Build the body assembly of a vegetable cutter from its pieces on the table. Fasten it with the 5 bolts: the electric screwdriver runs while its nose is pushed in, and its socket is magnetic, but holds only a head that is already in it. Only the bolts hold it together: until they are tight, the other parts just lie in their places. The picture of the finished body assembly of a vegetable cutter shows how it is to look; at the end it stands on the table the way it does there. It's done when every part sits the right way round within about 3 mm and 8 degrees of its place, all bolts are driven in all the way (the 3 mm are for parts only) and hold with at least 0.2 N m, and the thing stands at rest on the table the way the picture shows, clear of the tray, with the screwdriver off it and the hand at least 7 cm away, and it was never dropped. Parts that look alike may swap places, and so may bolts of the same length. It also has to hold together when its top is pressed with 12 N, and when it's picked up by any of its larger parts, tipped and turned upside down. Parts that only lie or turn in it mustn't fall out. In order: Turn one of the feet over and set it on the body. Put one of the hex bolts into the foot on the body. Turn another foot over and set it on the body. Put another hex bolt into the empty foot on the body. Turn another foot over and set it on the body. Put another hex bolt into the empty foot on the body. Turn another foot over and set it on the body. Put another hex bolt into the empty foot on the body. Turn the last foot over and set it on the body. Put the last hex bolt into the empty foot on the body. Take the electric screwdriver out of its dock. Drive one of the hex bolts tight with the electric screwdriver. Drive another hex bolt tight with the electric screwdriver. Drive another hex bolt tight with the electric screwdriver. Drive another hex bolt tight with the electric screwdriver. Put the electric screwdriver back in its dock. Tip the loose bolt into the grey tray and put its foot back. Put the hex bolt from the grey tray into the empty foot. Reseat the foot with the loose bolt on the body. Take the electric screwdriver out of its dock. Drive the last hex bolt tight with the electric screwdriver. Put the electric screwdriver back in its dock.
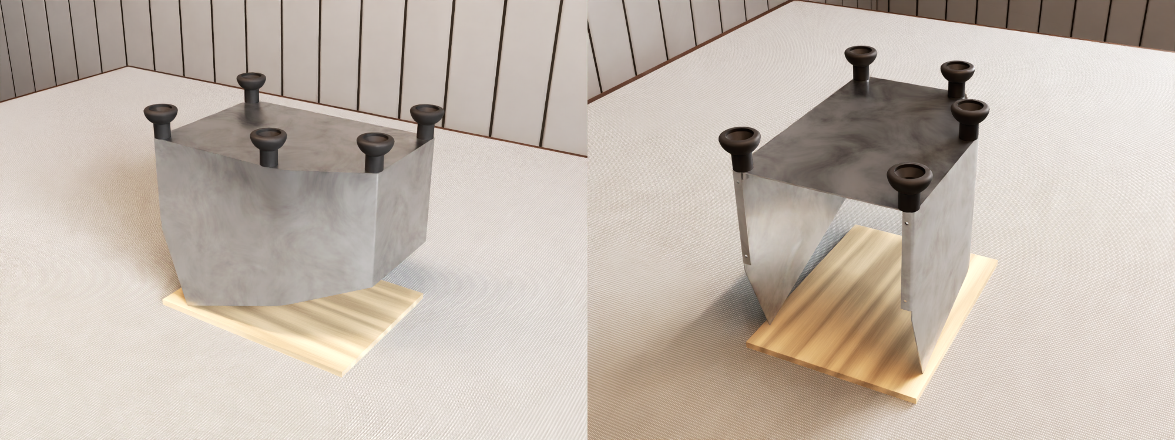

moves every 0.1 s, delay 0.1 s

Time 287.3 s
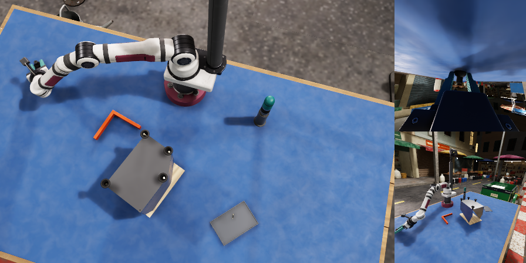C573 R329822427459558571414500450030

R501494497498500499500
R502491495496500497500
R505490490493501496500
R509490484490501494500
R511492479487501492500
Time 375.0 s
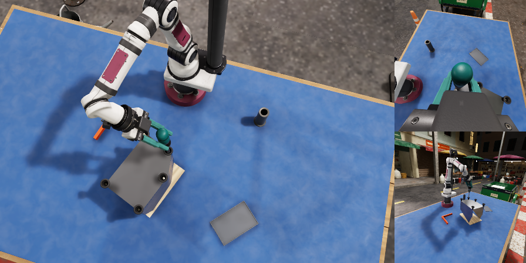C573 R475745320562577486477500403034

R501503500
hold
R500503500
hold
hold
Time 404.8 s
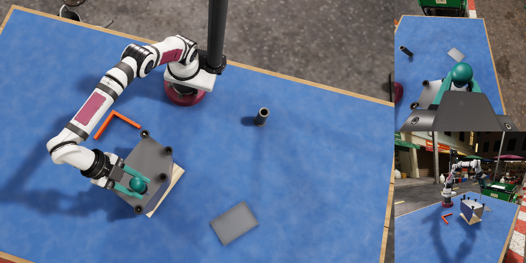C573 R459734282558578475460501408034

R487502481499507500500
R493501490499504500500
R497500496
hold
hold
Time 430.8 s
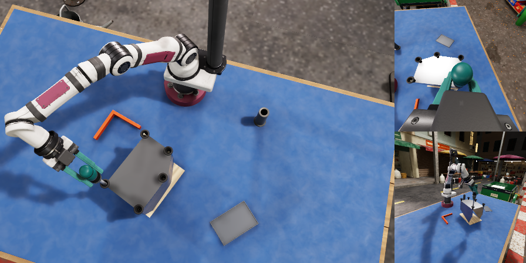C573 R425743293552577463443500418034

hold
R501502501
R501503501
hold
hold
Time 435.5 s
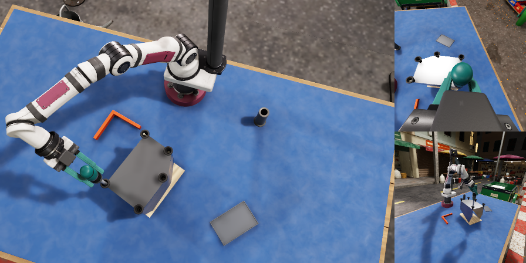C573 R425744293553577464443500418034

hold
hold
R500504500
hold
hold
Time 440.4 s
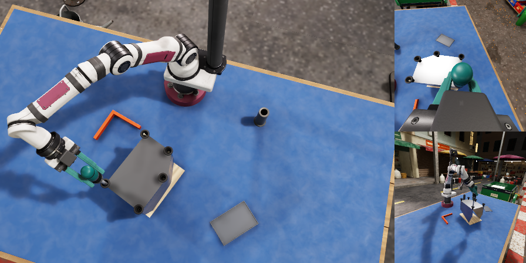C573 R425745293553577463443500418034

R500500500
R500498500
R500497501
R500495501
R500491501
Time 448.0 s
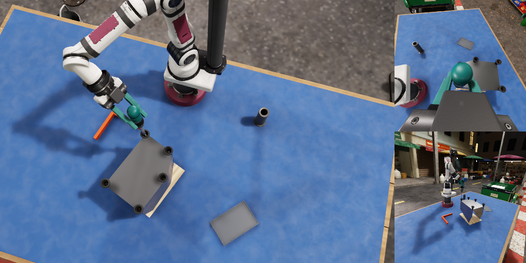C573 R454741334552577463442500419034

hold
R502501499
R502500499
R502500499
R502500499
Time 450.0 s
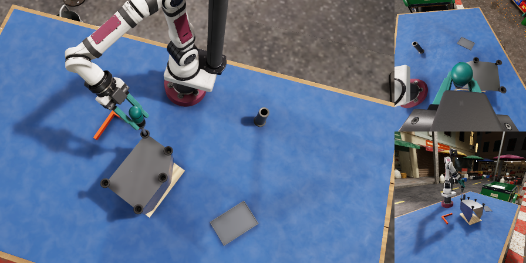C573 R455741334551578463442500419034

R500503500
hold
R501503499
hold
hold
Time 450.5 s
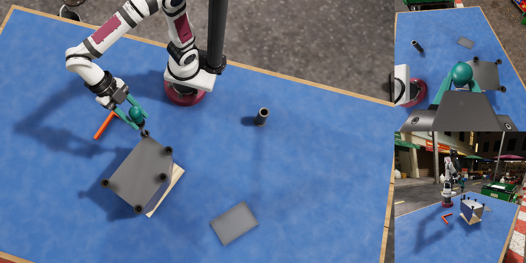C573 R455741334550579463442499419034

R502501500
hold
hold
R501501499
R501500499
R502499499
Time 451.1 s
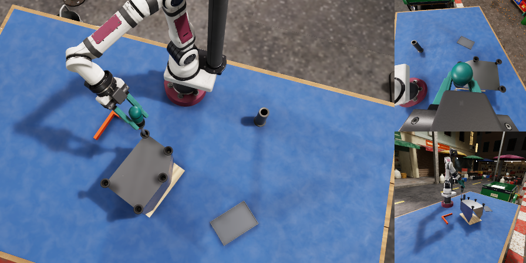C573 R455741334550578463442499419034

R502499500
R501499500
hold
hold
hold
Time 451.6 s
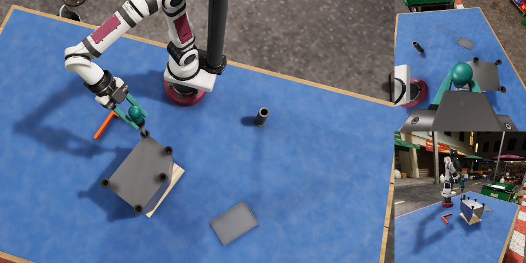C573 R455741334551578463442499419034

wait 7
R501500499
R501499499
R501496500
R500493500
R500490500
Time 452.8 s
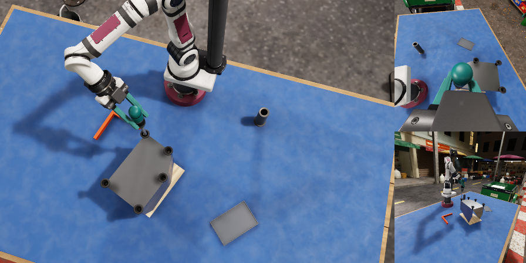C573 R455740334551577463442500419034

R500488499
R499490499
R499494500
R499497501
hold
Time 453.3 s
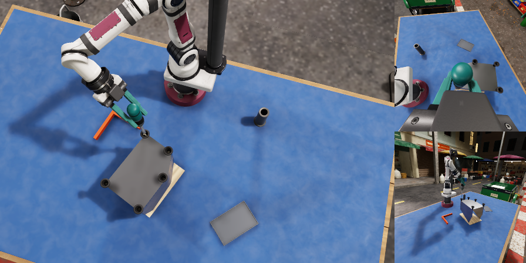C573 R455736334551577463442500419034

R500499500
hold
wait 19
R500501500
R499505501
R499508501
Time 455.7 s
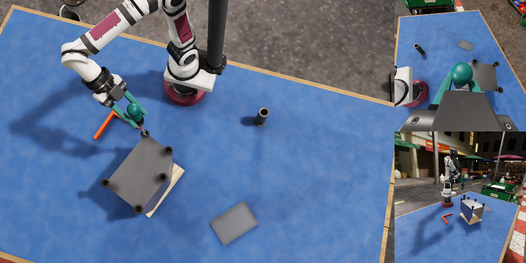C573 R455736334551577463442500419034

R500508500
R500507500
R500505500
R500504500
R500503500
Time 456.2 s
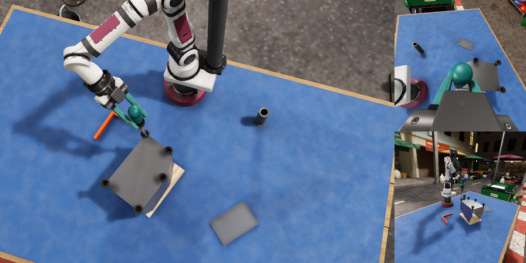C573 R455740334551577463442500419034

R500502501
R500502500
hold
hold
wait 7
R500499500
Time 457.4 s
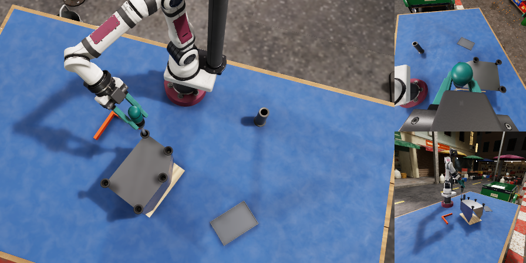C573 R455741334551578463442500419034

R500497500
R499497500
R497498501
hold
R499501500
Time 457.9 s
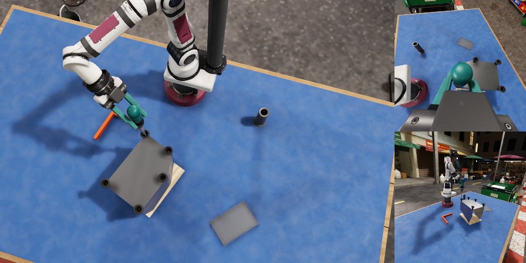C573 R454740334551577463442500419034

R500502500
hold
R499501500
hold
R500501500
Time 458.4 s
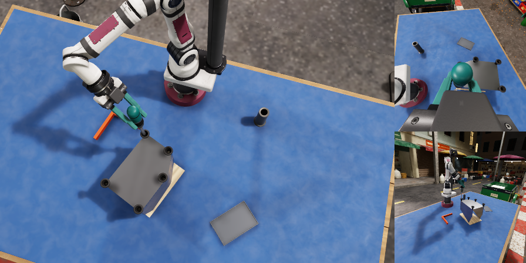C573 R454741334552577463442500419034

R501501500
R502501500
hold
R502500500
R502500500
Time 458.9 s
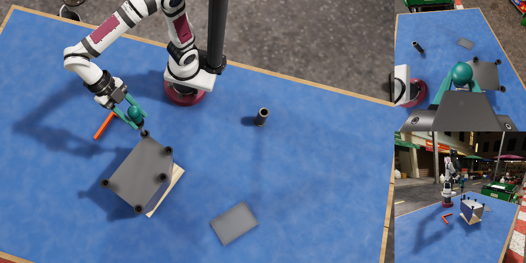C573 R454741334551578463442499419034

R502500499
R502501499
R503501499
hold
hold
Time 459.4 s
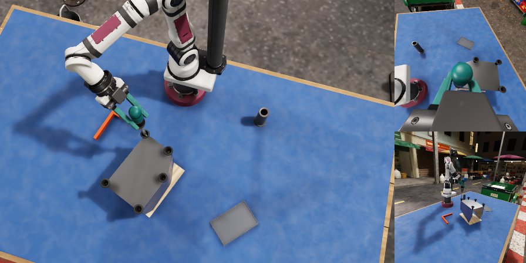C573 R455741334551578463442499419034

hold
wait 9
R501502500
R501503500
R501503499
hold
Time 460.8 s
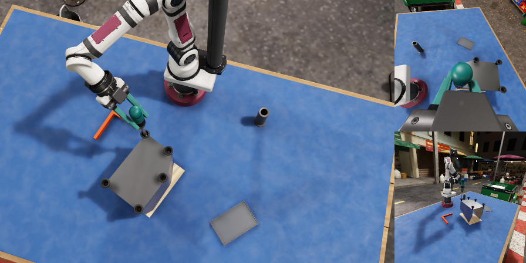C573 R455741334551578463442499419034

R500502500
hold
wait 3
R501501499
R501500499
R501499499
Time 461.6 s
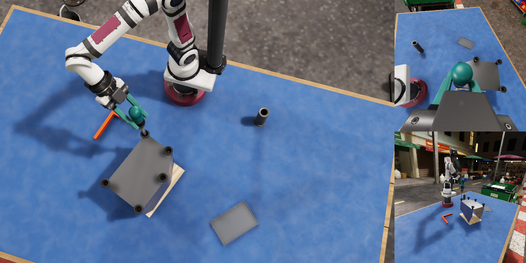C573 R455741334551578463442499419034

R501499499
R501499500
hold
hold
hold
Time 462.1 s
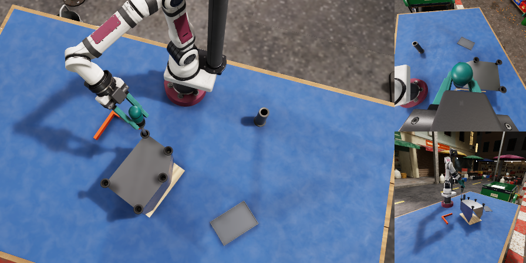C573 R455741334551578463442499419034

hold
hold
hold
hold
hold
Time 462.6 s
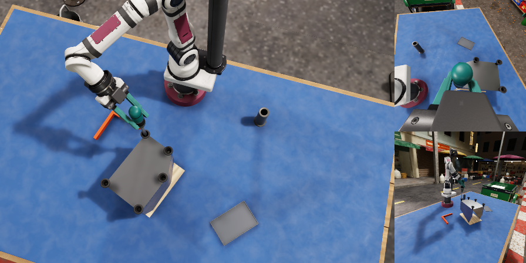C573 R455741334551578463442500419034

hold
hold
R500499499
R500497499
R500494500
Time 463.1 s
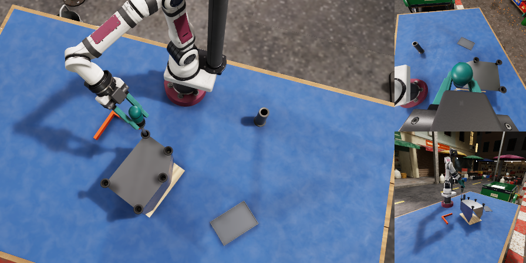C573 R455741334551578463442500419034

R500491500
R500489500
R499489500
R499492500
R499495499
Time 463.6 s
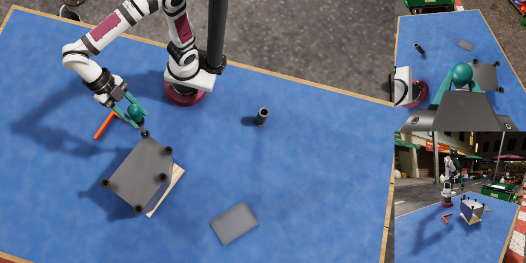C573 R455736334551578463442500419034

hold
hold
hold
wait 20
R500503501
R501507501
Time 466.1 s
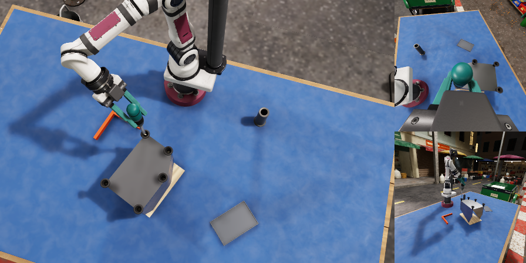C573 R455736334551577463442500419034

R501508501
R500507501
R500506500
R499505500
R500504500
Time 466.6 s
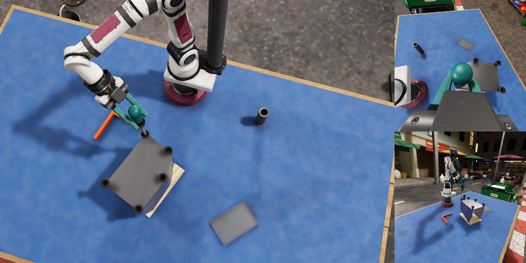C573 R455740334551577463442500419034

R500503500
hold
hold
hold
hold
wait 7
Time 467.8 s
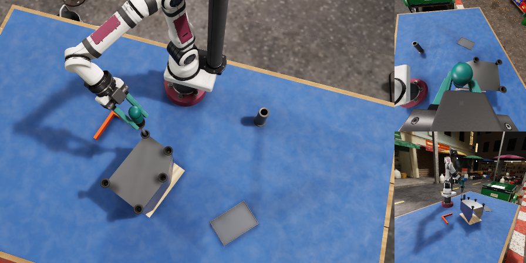C573 R455741334551578463442500419034

R501501500
R502502499
R502503499
hold
R502503499
R501503499
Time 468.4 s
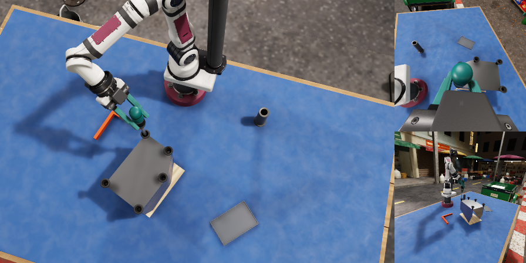C573 R455742334550578463442499419034

R501503500
R500503500
hold
R499503500
hold
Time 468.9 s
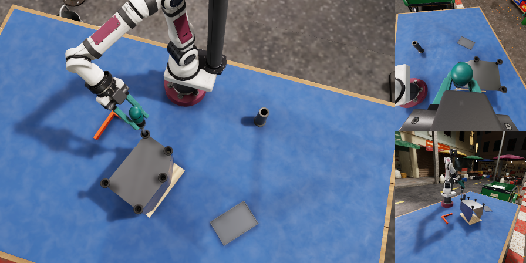C573 R455742334551578463442500419034

hold
hold
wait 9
R500501500
R500499500
hold
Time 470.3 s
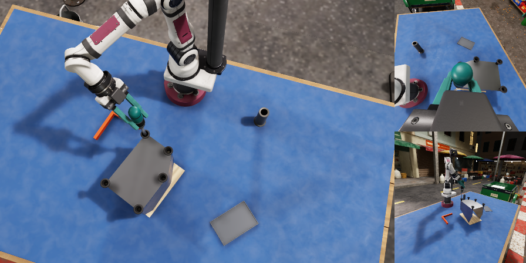C573 R455742334551577463442500419034

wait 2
R500502500
R500503500
R500505499
R500505499
R500504500
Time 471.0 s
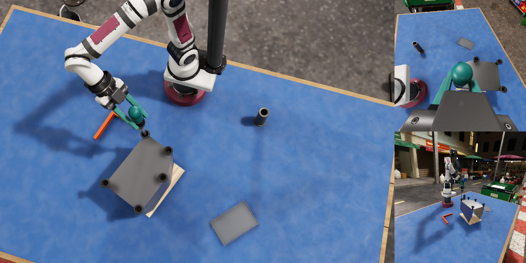C573 R455742334551577463442500419034

hold
hold
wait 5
R501503500
hold
hold
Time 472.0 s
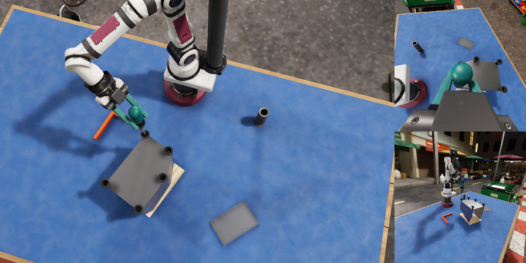C573 R455742334551577463442500419034

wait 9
R500502499
R500500499
R501495500
R501491500
R501488500
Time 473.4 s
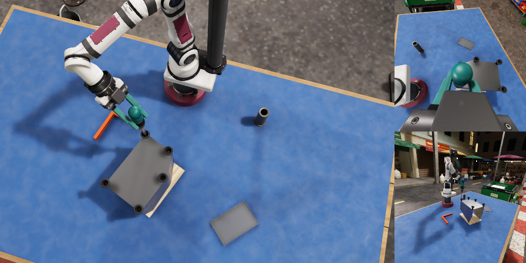C573 R455741334551578463442500419034

R500486500
R500489500
R501493500
hold
R500498500
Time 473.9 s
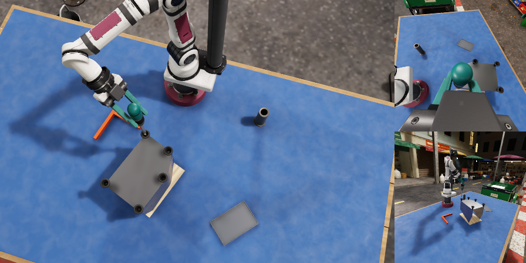C573 R455736334551577463442500419034

hold
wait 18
R500501499
R499504499
R499507499
R499508500
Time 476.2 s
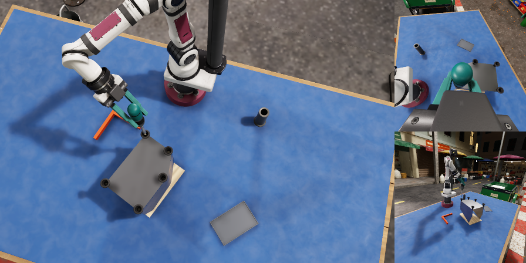C573 R455736334551577463442500419034

R500507500
R500506500
R500505500
R500503501
R500502500
